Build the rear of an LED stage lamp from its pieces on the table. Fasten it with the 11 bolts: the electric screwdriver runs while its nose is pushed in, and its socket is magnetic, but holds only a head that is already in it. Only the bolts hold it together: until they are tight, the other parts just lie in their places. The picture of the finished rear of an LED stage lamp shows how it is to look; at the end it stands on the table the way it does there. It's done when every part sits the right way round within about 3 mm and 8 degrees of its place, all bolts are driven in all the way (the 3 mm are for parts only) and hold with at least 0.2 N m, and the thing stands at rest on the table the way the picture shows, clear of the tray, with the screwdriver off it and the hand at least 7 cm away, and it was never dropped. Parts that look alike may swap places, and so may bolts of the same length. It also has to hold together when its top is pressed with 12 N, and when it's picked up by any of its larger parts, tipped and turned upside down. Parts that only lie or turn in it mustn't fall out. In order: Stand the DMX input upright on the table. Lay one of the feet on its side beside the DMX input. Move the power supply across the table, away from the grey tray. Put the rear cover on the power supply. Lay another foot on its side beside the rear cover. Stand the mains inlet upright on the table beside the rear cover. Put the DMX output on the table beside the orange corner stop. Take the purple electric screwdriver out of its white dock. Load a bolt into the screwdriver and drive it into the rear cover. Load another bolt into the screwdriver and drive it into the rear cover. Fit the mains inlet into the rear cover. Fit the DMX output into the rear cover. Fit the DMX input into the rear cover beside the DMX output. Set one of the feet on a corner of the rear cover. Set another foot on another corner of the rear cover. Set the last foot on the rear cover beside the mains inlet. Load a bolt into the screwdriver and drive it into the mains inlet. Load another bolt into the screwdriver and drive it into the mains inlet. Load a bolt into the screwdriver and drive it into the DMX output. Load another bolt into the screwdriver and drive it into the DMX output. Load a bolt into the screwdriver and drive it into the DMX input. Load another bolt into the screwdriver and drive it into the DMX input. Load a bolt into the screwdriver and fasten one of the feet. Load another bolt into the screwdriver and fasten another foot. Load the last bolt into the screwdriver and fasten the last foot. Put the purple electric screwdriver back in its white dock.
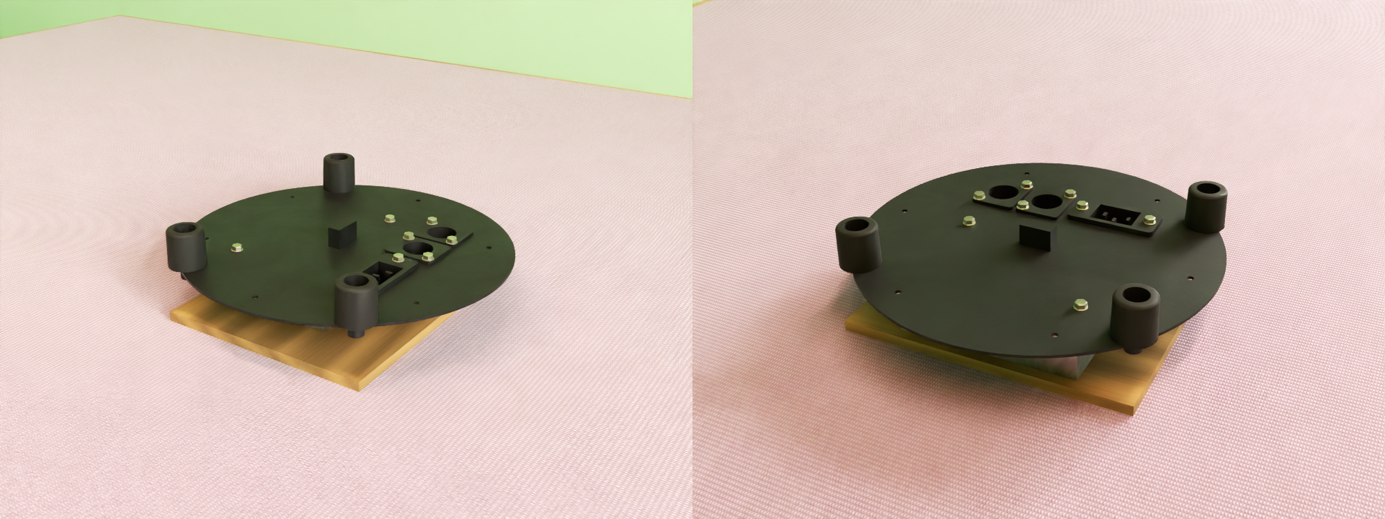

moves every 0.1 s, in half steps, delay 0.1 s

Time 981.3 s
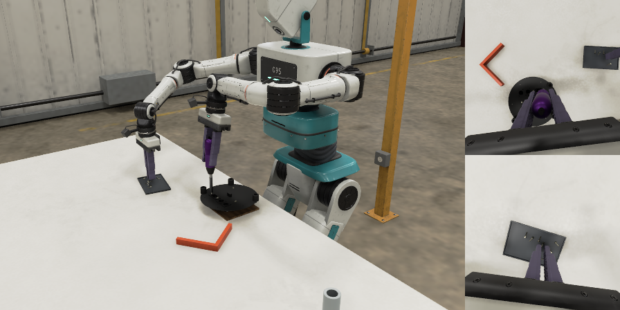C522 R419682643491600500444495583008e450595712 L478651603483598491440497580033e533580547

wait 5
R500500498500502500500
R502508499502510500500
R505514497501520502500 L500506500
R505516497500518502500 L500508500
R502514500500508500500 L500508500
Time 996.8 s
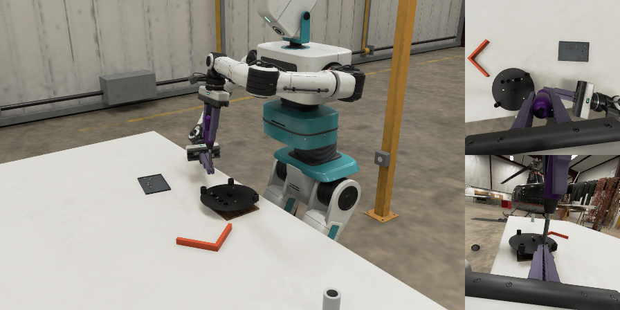C522 R481667631520506402402496480002e486625755 L477639630483598491441497580033e520572567

hold
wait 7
L502500500
L503502503
L503502503
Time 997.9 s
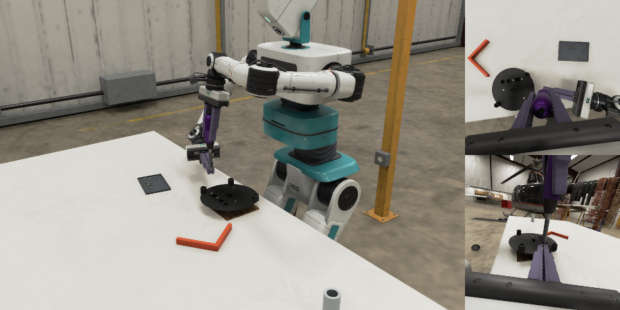C522 R481667631520506402402495480002e486625755 L477639630483598491441497580033e520572567

L504502501
hold
hold
hold
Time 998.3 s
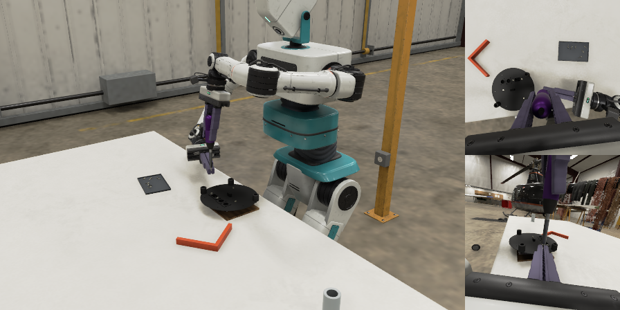C522 R481667631520506402402495480002e486625755 L477639630482598491441497580033e520572567

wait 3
L502506500
L502510500
L502514500
L502514500
L502514500
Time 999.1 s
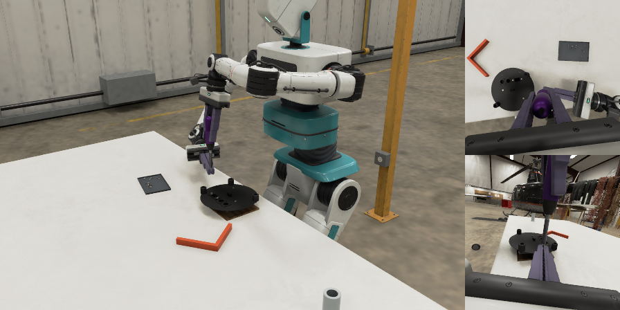C522 R481667631520506402402496480002e486625755 L477641630482598491441497580033e520573567

L502512500
hold
hold
hold
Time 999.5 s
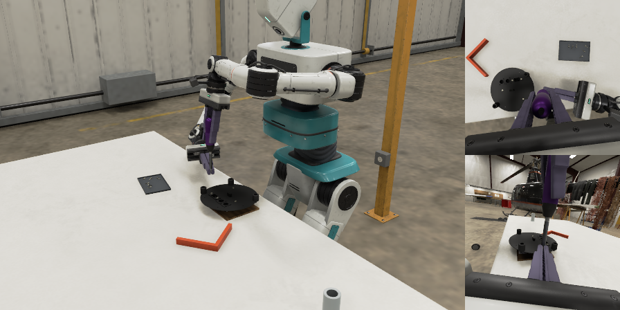C522 R481667631520506402402495480002e486625755 L477642630482598491441497580033e520573567

hold
hold
hold
L502502500
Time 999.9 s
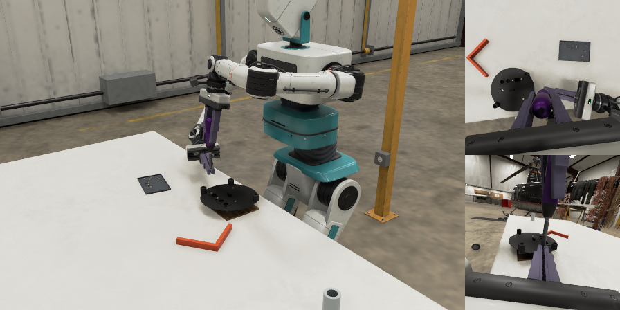C522 R481667631520506402402495480003e486625755 L477642630482598491441497580033e520573567

L502498500
L501496502
L501496502
hold
